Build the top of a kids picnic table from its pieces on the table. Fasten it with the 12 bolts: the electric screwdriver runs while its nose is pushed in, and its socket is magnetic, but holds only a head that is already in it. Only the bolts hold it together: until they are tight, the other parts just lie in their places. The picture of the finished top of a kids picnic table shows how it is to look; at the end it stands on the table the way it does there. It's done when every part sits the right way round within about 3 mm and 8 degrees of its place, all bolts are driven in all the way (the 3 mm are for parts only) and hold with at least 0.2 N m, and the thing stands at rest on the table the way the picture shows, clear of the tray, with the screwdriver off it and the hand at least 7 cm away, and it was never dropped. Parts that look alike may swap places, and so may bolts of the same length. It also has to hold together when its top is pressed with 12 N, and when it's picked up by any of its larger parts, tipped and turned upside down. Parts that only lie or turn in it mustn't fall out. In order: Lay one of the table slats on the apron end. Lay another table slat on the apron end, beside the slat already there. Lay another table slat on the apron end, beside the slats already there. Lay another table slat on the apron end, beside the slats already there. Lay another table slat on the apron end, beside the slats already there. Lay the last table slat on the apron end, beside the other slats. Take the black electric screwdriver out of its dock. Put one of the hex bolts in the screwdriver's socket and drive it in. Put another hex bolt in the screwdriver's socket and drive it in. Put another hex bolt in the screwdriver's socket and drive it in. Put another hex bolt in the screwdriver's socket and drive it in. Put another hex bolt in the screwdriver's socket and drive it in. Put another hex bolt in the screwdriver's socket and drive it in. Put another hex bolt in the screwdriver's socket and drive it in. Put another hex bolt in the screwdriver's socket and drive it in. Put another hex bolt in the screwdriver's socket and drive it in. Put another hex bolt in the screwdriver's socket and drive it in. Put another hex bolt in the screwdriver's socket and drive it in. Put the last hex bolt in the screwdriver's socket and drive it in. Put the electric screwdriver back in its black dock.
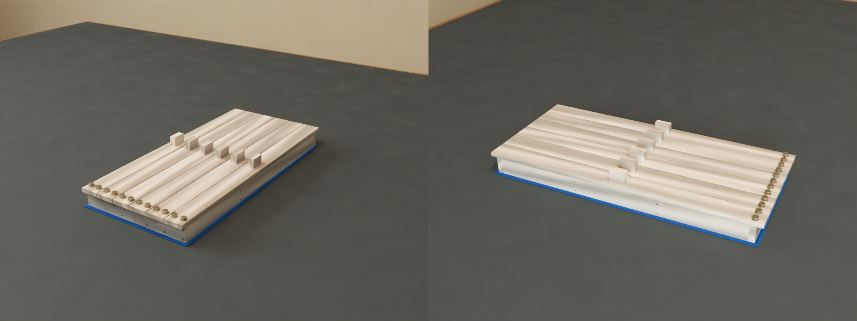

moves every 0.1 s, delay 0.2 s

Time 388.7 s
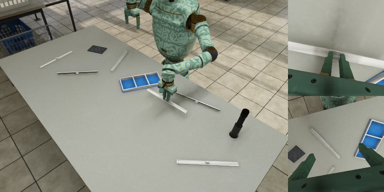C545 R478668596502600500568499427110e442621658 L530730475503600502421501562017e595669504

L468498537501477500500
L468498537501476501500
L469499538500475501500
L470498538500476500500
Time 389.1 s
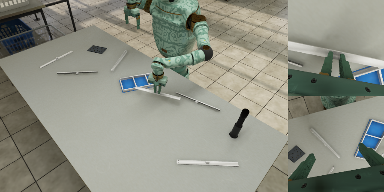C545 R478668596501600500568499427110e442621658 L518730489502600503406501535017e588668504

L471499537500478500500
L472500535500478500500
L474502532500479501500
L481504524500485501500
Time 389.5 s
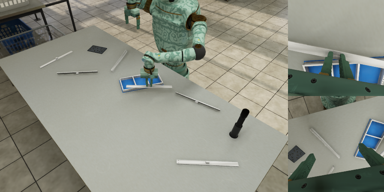C545 R478668596501600500568499427110e442621658 L505729505501600503400500500017e577666506

L488507516500491500500
L494510508501495500500
L498511503
L500508501
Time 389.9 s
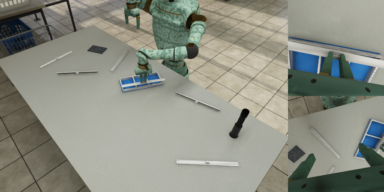C545 R478668596501600500568499427110e442621658 L496731516500600503403500477017e568666508

L500505500
L500502500
hold
hold
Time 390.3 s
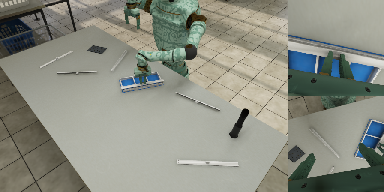C545 R478668596501600500568499427110e442621658 L496735516499600504403500476017e567668509

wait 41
L501500501500499500500
L501502501
L502503500
L502503500
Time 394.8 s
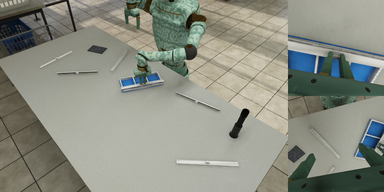C545 R478668596502600500568499427110e442621658 L496736516499600504403500475017e567668509

L501502500
L500502501
L500502501
hold
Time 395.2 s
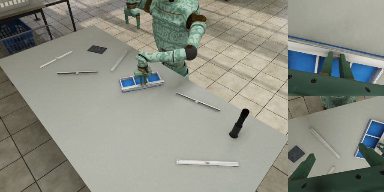C545 R478668596502600500568499427110e442621658 L496737516499600504403500475017e567669509

hold
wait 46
L500500501500500500515
L500500501500500500513
hold
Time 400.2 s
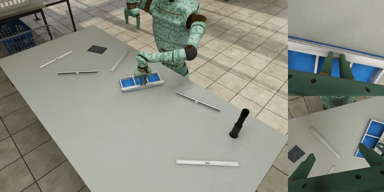C545 R478668596502600500568499427110e442621658 L496738516499600504403500475017e567669509

hold
L501498500
L500496500
L501492500
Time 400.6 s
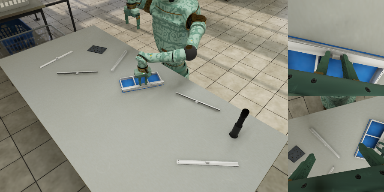C545 R478668596502600500568499427110e442621658 L496738517499600504403500475030e567669509

L503487499
L508483496500502500504
L517484492500505500500
L528488488500508500500
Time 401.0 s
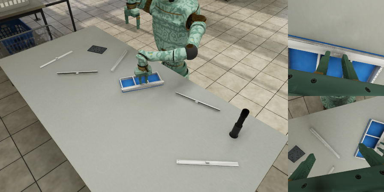C545 R478668596502600500568499427110e442621658 L497734516499600504403500475030e568668508

L538494482500510500500
L544498477500512500500
L547500477500513500500
L548500478500514500500
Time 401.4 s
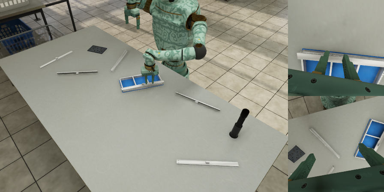C545 R478668596502600500568499427110e442621658 L512730508499600504400500490034e584665504

L549501477500514499500
L549501476500513499500
L549500476500513500500
L548500478500513500500
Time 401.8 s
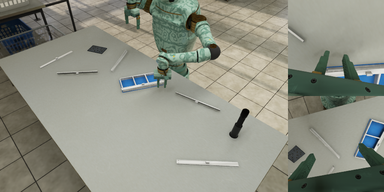C545 R478668596502600500568499427110e442621658 L530730499500600504400500508034e600665504

L549500478500513499500
L548501478500513499500
L549501477499514499500
L549500477499514500500
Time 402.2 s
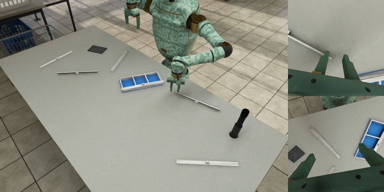C545 R478668596502600500568499427110e442621658 L553730488501600504405500530034e622664509

L547499478500513500500
L544500479500512499500
L537504481500510499500
L529509486500508500500
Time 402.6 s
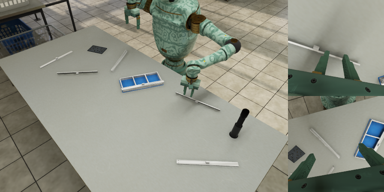C545 R478668596502600500568499427110e442621658 L571730480501600503411500546034e632662514

L518513492500505500500
L509515497499503500500
L503512499
L501507500
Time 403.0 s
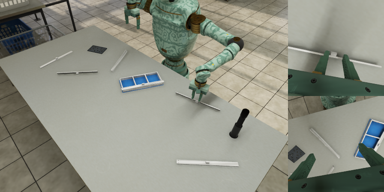C545 R478668596502600500568499427110e442621658 L582735474502600503416500555034e637661517

L500503500
hold
hold
hold
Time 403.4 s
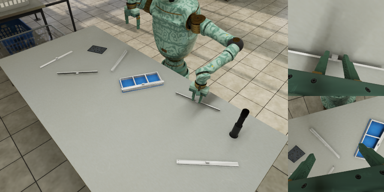C545 R478668596501600500568499427110e442621658 L582738474502600502417500556034e637662517

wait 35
L501500500
L501502500
L501505500
L501507501
L502507503
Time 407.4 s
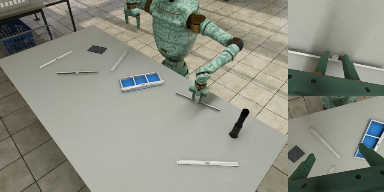C545 R478668596501600500568499427110e442621658 L582739474502600502417500555034e636662517

L503505505
L504502507
L505500508
L505500508
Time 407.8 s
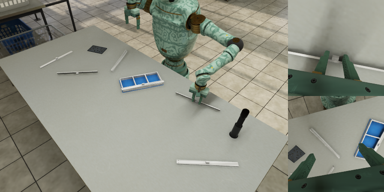C545 R478668596502600500568499427110e442621658 L583741475502600502417500555034e637662517

L505500508
L506500508
L506500508
L505499508
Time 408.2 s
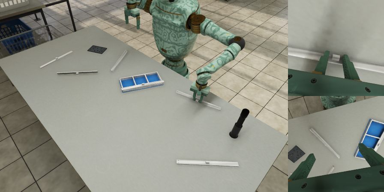C545 R478668596502600500568499427110e442621658 L585741479502600502417500555034e639661519

L504499508
L504500508
L504500506
L502499503
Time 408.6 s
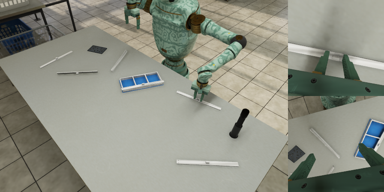C545 R478668596502600500568499427110e442621658 L587742482502600502417500556034e642660521

L501499502
hold
hold
L500500500
hold
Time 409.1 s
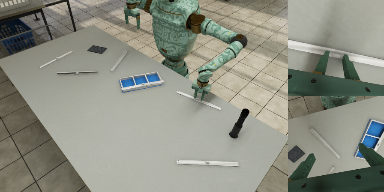C545 R478668596502600500568499427110e442621658 L588742483502600502417500555034e643659522

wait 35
L500500500
L500502500
L500503501
L500503501
hold
hold
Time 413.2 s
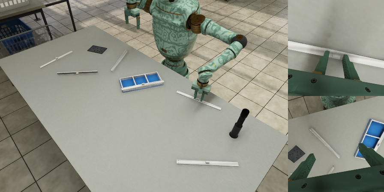C545 R478668596502600500568499427110e442621658 L588743483502600502417500555034e643660522

L500500500500499500466
hold
hold
hold
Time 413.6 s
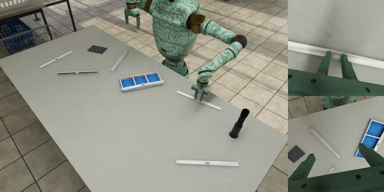C545 R478668596501600500568499427110e442621658 L588743483502600502416500555017e643660522

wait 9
L501499500
L501495500
L501490500
L499482501
L496476502
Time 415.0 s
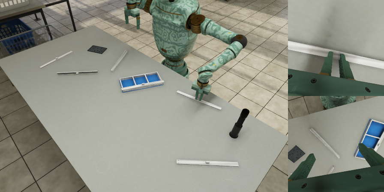C545 R478668596502600500568499427110e442621658 L588742483502600502416500555017e643660522

L488475505500497499500
L478478509501494500500
L467486514501492500500
L457494518500490500500
